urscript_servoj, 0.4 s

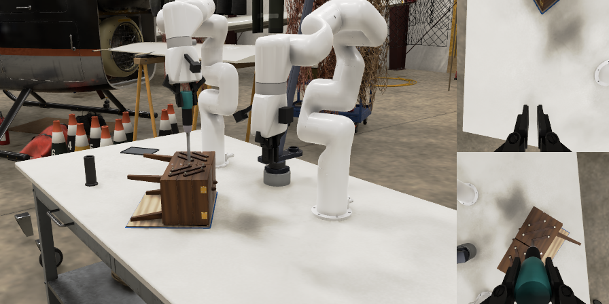R joints 6 -1 37 98 9 74 139, 405 49 369, 2 21 -98, 99 -13 0, 36. L joints -18 -26 2 133 1 73 89, 393 425 281, 1 0 -100, -96 -27 -1, 12. Camera 1191 1366 635, -56 -78 -27, -81 58 -2
servoj([0.1132, -0.0246, 0.6513, 1.7106, 0.1595, 1.2863, 2.4316]) # right
rq_move(151) # right
servoj([-0.3114, -0.4528, 0.0299, 2.3228, 0.0109, 1.2683, 1.5581]) # left
rq_move(220) # left

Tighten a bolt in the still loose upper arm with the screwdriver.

servoj([0.1124, -0.0297, 0.6485, 1.7377, 0.1647, 1.2661, 2.4245]) # right
rq_move(178) # right
